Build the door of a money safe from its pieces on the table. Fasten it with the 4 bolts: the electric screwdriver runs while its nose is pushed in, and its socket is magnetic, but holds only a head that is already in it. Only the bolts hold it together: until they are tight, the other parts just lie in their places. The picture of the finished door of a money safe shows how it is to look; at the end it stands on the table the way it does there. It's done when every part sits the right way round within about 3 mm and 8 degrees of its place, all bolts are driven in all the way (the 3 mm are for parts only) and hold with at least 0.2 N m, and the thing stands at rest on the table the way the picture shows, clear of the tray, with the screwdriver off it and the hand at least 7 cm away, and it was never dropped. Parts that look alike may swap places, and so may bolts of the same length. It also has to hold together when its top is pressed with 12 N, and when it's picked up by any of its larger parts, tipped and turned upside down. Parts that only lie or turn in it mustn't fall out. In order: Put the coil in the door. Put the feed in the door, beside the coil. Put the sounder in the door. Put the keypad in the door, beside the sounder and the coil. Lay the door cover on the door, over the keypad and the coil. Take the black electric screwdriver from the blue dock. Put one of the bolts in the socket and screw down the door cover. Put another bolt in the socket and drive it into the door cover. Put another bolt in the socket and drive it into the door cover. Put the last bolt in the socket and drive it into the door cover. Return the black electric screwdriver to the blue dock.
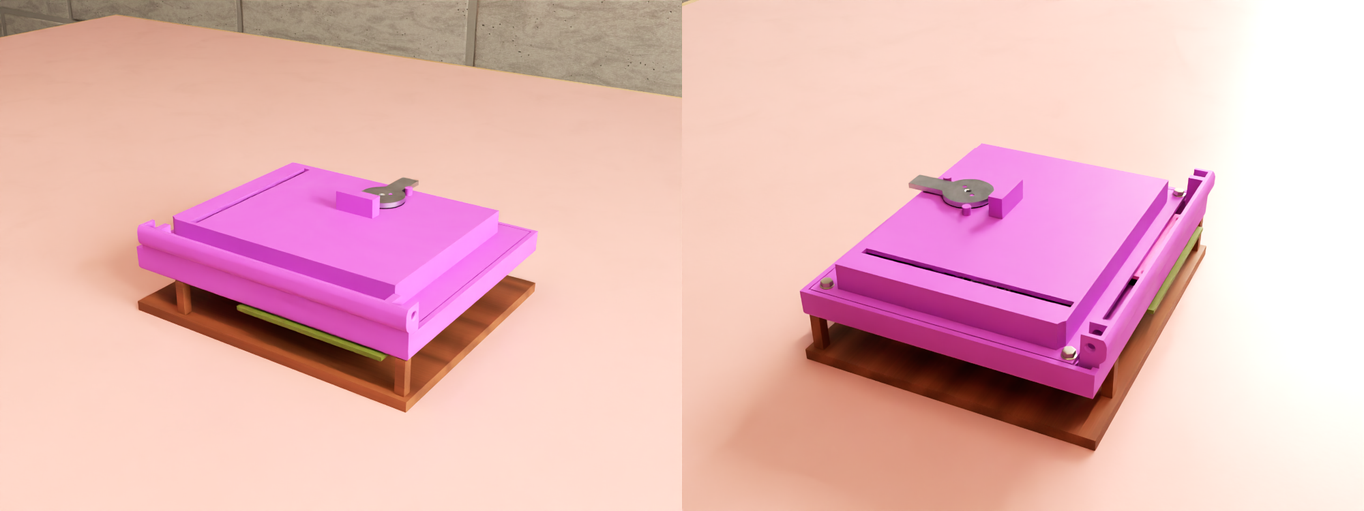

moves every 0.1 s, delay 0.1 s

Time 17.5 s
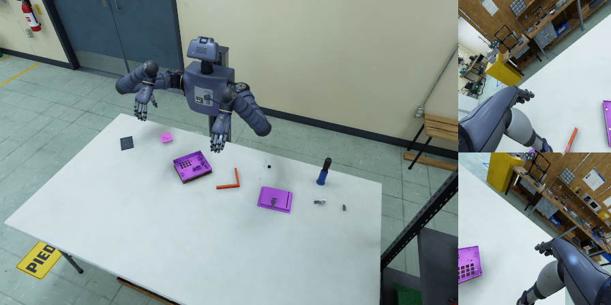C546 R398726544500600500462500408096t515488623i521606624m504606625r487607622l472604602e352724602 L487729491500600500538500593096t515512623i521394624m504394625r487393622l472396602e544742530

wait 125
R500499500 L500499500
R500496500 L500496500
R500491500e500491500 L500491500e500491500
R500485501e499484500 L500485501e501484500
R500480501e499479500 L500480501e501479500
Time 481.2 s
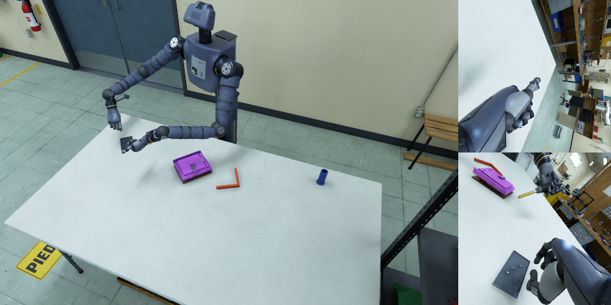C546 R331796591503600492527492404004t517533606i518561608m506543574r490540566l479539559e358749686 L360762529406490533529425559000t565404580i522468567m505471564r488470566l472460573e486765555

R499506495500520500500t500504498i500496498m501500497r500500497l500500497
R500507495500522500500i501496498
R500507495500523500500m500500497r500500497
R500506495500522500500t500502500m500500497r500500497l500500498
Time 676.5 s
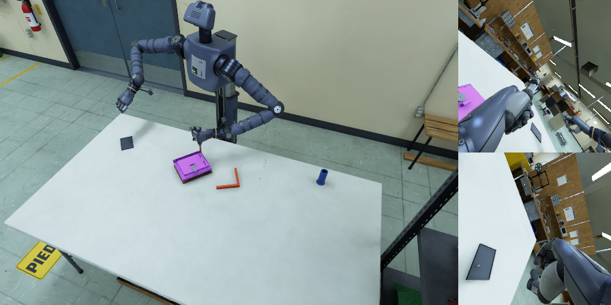C546 R336769604446583487489478403002t517535606i518560608m506543574r490541566l478539560e350717711 L444768560413493549549507587000t565405580i522468565m505471562r489472562l472462571e569748578

R468491520509512501500
R464490522510514501500
R463491522511514500500
R468492519509512500500
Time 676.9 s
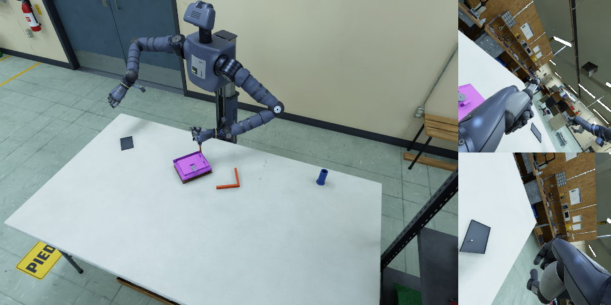C546 R320765615445583510469491405002t517535606i518560608m506543574r490541566l478539560e350712713 L445768560413493549549507587000t565405580i522468565m505471562r489472562l472462571e569748578

R477494513507509500500
R487497507504506500500
Ll500501497
hold
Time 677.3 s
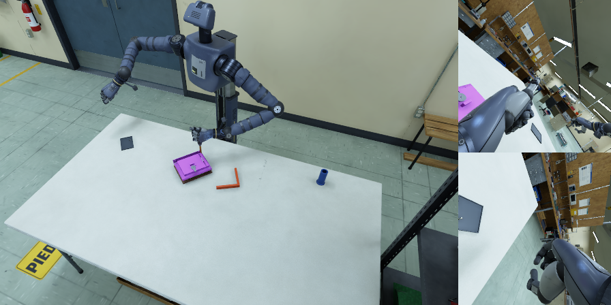C546 R312763621448582523459499409002t517535606i518560608m506543574r490541566l478539560e349712712 L444768560413493549549507587000t565405580i522468566m505471562r489472562l472462572e569748578

R500500499
hold
hold
hold
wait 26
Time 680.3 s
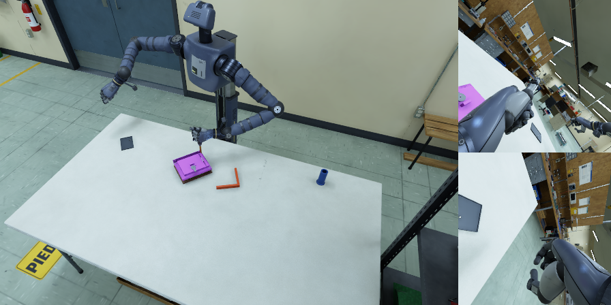C546 R312763621448582523458499409002t517535606i518560608m506543574r490541566l478539560e349712712 L444768560413493549549507587000t565405580i522468566m505471562r489472562l472462571e569748578

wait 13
R501503497501498498500e499496499
R504509493501495495500 L501503498
R506517488501491490500 L501500498
R509527483501486486500 L501499499
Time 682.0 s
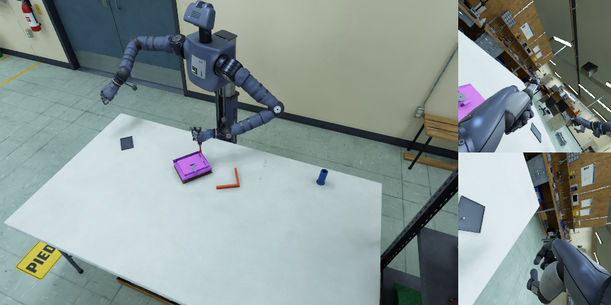C546 R313766619451584521463502407002t517535606i518560608m506543574r490541566l478539560e349711711 L444768560413493549549507587000t565405580i522468566m505471562r489472562l472462571e569748578

R510529481501484485500t500498500i500501500 L504498499501500503500
R509526483501485486500 L513498499500500508500
R509525484501486487500 L520498500500500512500
R512530483502486487500 L523498500500500514500
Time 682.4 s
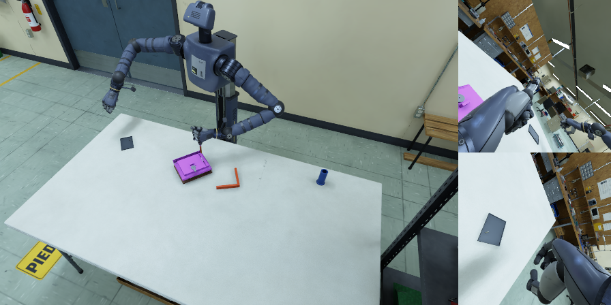C546 R317777612464592514484509402003t517533606i518560608m506543574r490541566l478539560e348713707 L447766560414488549549509587000t565405580i522468566m505471562r489472562l472462571e569747579

R514532482502485488500 L523498500500501514500
R513529483501487490500 L522500500500501514500
R512526485500488491500 L523501500500500514500
R515528484500488491500 L523502501499500513500
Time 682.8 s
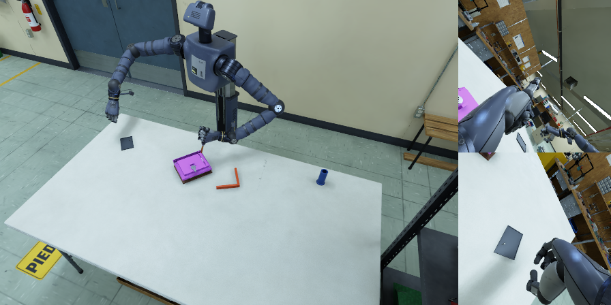C546 R323791604480597511509513401004t517533606i518561608m506543574r490541566l478539560e346720695 L458765560419468550546520587000t565405580i522468566m505471562r489472562l472462571e570749583

R516530483500487491500 L520500501499500512500
R515529484499488492500 L512497500500500507500
R514528486499490493500e504517478 L504494500l500500497
R513527487499491494500 L498490501500501497500
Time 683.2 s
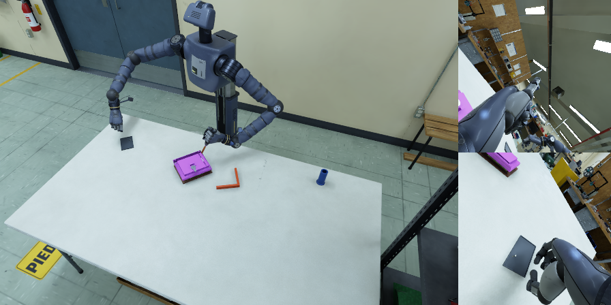C546 R329802597490599508526510404004t517533606i518561608m506543574r490541566l478539560e347726687 L465764560424457549542526587000t565405580i522468565m505471562r489472562l472462571e569750585

R511525489499492495500 L492485501500500493500
R508522493499494497500 L486481501500500490500e509485497
R505516496499497498500 L481479501500500487500
R502508499 L478479500499500486500
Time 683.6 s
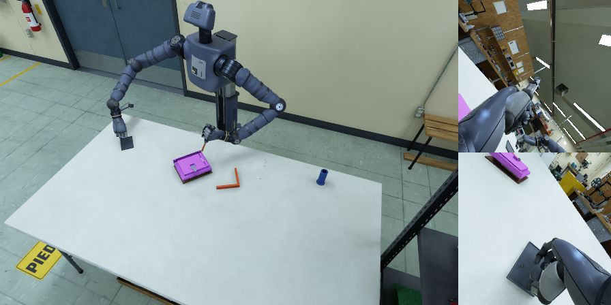C546 R334813592497600506538506408004t517533606i518561608m506543574r490541566l478539560e350733679 L462759560421464549545522587000t565405580i522468565m505471562r489472562l472462571e572746583

L481484500499500488500
L491492500500500493500
hold
hold
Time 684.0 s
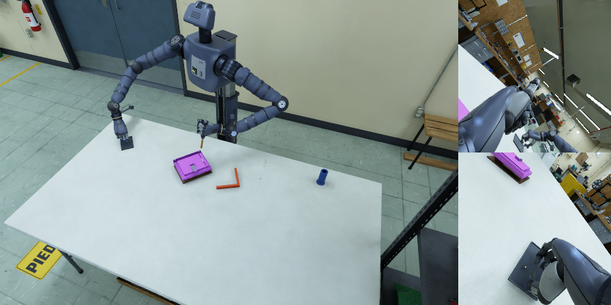C546 R335815592498600505539506408004t517533606i518561608m506543574r490541566l478539560e350735678 L454753560417477550548514587000t565405580i522468565m505471562r489472562l472462571e574740580

L500499501
hold
hold
L500500500
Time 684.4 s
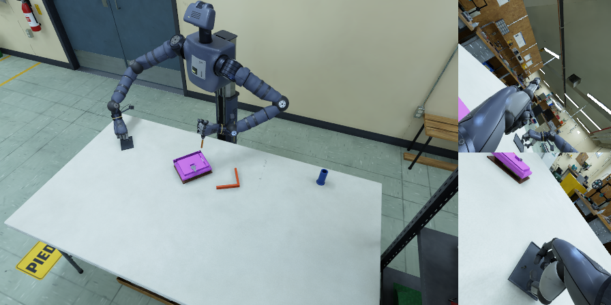C546 R335815592498600505538506408004t517533606i518561608m506543574r490541566l478539560e350735678 L454753560416477550548514587000t565405580i522468565m505471562r489472562l472462571e574740580

hold
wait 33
R503504502500501500500
R506510504500502500500
R507513505500503501500
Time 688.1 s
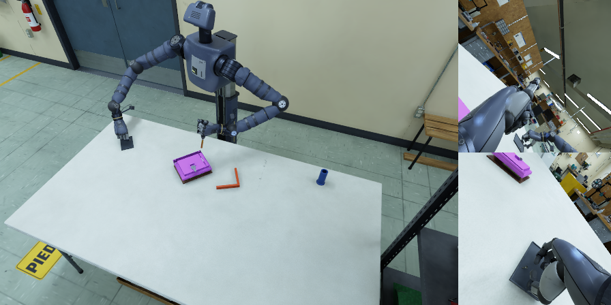C546 R336818593498600506537506407004t517533606i518561608m506543574r490541566l478539560e351736678 L454753560416477550548514587000t565405580i522468565m505471562r489472562l472462571e574740580

R506513504
R504511502499501500500
R502509501
R500505500
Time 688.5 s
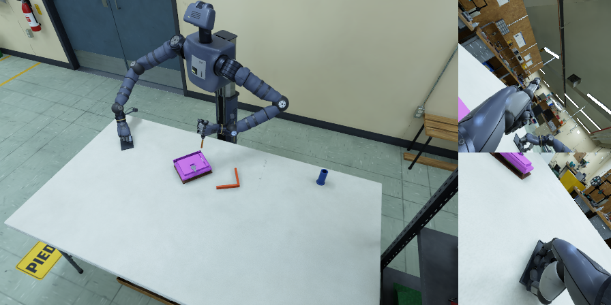C546 R338822594498600505535505407004t517533606i518561608m506543574r490541566l478539560e352738679 L454753560416477550548514587000t565405580i522468565m505471562r489472562l472462571e574740580

hold
Ri499501501
Ri499502501
hold
R499502501t500504500i500498502
Rt500505500i500497501
R498502501i500496501
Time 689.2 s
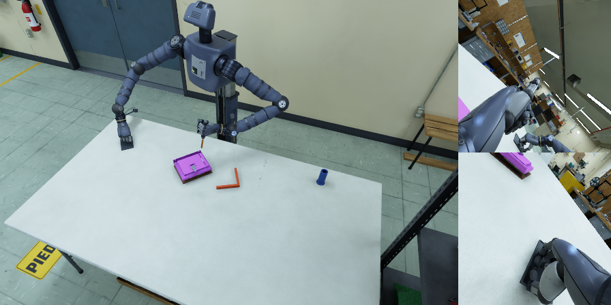C546 R338822593498600504535505406001t517535606i518559607m506543574r490541566l478539560e352738679 L454753560416477550548514587000t565405580i522468565m505471562r489472562l472462571e574740580

Ri500495500
Rt500501500i500496501
Rt500502500i500496501
Rt500499499i500500499
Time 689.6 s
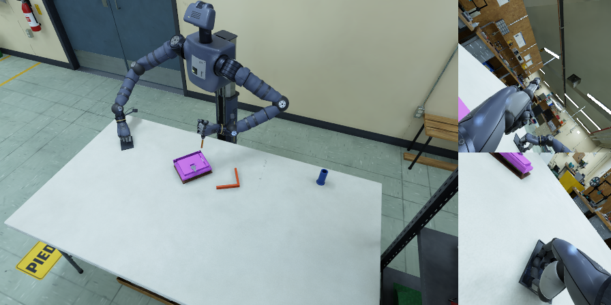C546 R338822593498600504535505406000t517537607i519555608m506543574r490541566l478539560e352738679 L454753560416477550548514587000t565405580i522468565m505471562r489472562l472462571e574740580

Rt501502498i501498498m500500497r500500498l501500498
Rt501503497i501497497r500500497
Rt500504498i500496499m500500497l501500497
R500502501m500500497r500500497
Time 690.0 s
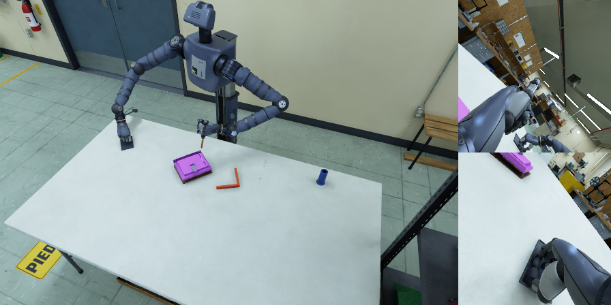C546 R337822593498600504535505406000t518537606i519554607m506543572r490541564l479539558e352738679 L454753560416477550548514587000t565405580i522468565m505471562r489472562l472462571e574740580

Rm500500497r500500497l500500498
R499501500i500497499m500500497l500500498
R499500500t500503499m500500497r500500497l500500498
R499498501m500500497l500501498
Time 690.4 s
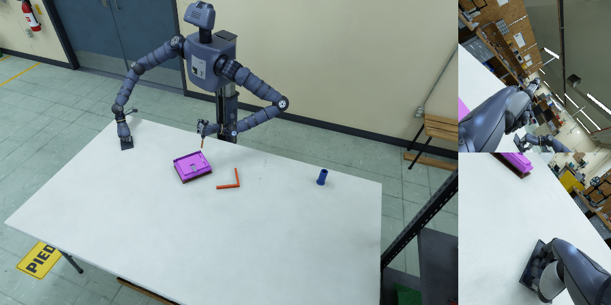C546 R337822593498600505535505406000t518539605i519552606m507543568r490540561l479539555e352738679 L454753560416477550548514587000t565405580i522468565m505471562r489472562l472462571e574740580

R499496501m500500497r500501497l500501498
R500494501i501497499m500500497l500501498
R500493500m500501498r499501498l500501498
R499493500
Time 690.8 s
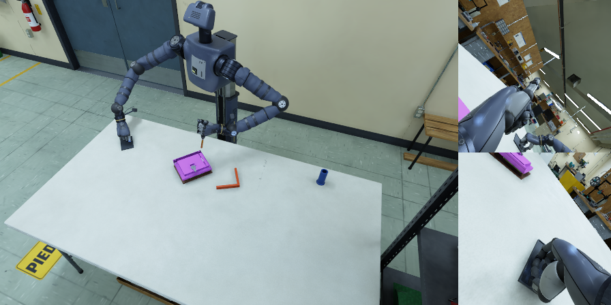C546 R337821594498600505535505407000t518539605i519552607m507543565r491541558l479541553e352738680 L454753560416477550548514587000t565405580i522468565m505471562r489472562l472462571e574740580

R499495500t500504498i500496498m500501499r499501499l500501499
Rt501504498
Rr500502499
hold
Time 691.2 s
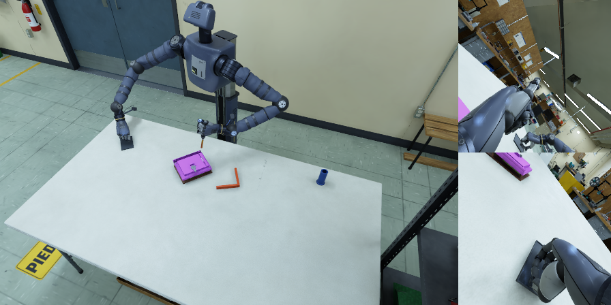C546 R337819594498600505535505407000t517539605i519552607m507545563r490542556l478542551e351737680 L454753560416477550548514587000t565405580i522468565m505471562r489472562l472462571e574740580

hold
hold
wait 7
Rt501504499
hold
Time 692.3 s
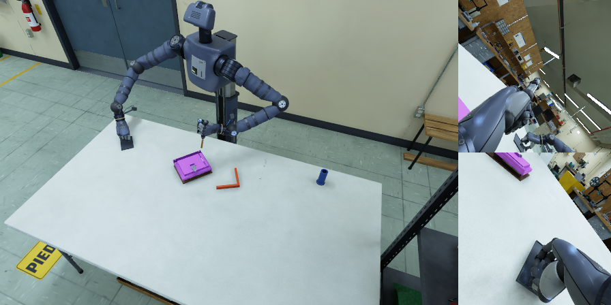C546 R337819594498600505535505406000t518539606i519552607m507545563r490543556l478542551e351737680 L454753560416477550548514587000t565405580i522468565m505471562r489472562l472462571e574740580

hold
hold
hold
hold
R501497498500501501500 L497499499500499499500
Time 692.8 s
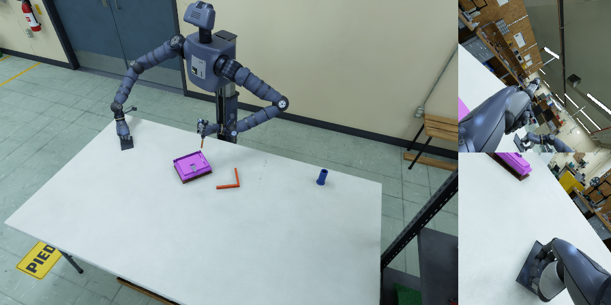C546 R337819594498600505535505406000t518539606i519552608m507545563r490543556l478542551e351737680 L454753560416477550548514587000t565405580i522468565m505471562r489472562l472462571e574740580

R504490495500503503500 L489498497502499499500
R507485490501504505500e493484499 L479497495504500498500
R511484483501507508500 L468497492506500496500
R515484477501509511500 L460497489509500495500
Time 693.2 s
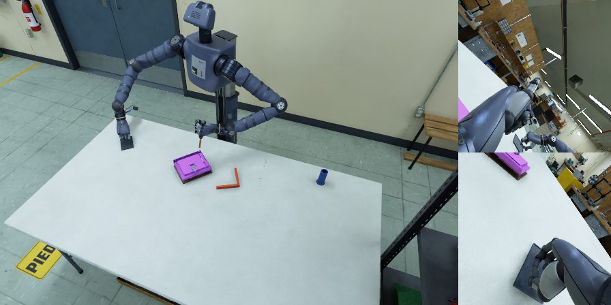C546 R338816591494600506531507405000t518539606i519552608m507545563r490543556l478542551e349733680 L449752559416476549547511587000t565405580i522468565m505471562r489472562l472462571e572744579

R518486476500510513500i501496497 L456498487510500494500
R519486477498511514500 L453499487510499493500
R520486479496511514500 L451501487510499493500
R520486480495511514500 L451502488510499494500
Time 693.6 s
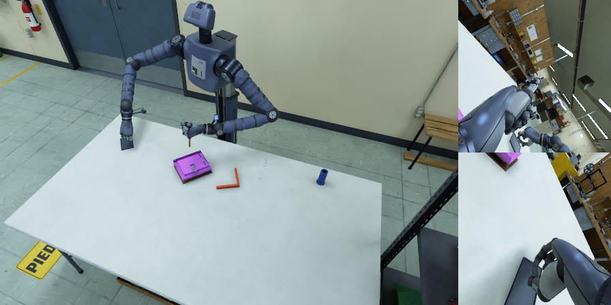C546 R346808580474596507513511402000t518539606i519552607m507545563r490543556l478542551e348729673 L428752553414476544547492588000t565405580i522468565m505471562r489472562l472462571e554760572

R518488481494511515500 L452505487510499494500
R516488482493511515500 L452507487510499493500
R514490486494509512500 L453509487511499493500
R511493490496506509500 L454511488511499493500
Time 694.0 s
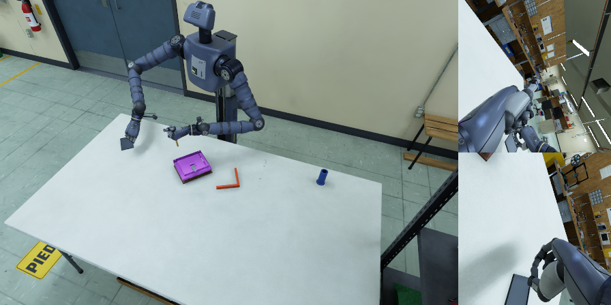C546 R352803573457590505497504400000t518539606i519552607m507545563r490543556l478542551e351735669 L409754548412476541546477586000t565405580i522468565m505471562r489472561l472462571e539769570

R505496495498503505500 L454513490510500494500e453511494
L453513490510500494500
L453512488511499493500
L452511488511499493500
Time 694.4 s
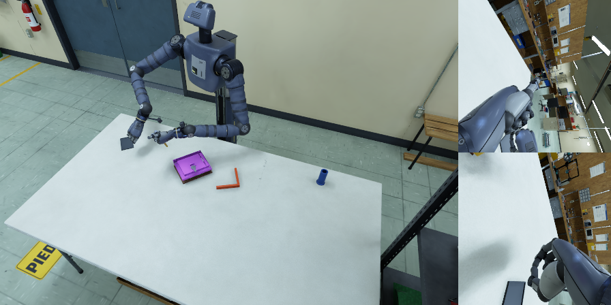C546 R354801570450587505491500400000t518539606i519552607m507545563r490543556l478542551e354738665 L386760543410477537543459580000t565405580i522468565m505471562r489472561l472462571e513775567

L451511488511499493500e449498494
L451511487511499493500
L453512488511499494500
Rt500503498 L457514490510499494500
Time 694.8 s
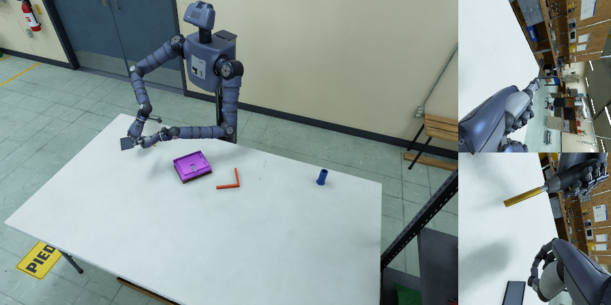C546 R354801570450587505491500400000t518539606i519552607m507545563r490543556l478542551e354738665 L367764539408479533539445573000t565405580i522468565m505471562r489472561l472462571e496773565

L464516493508499494500
L473518494506499496500
L487519496
L497516498501500498500
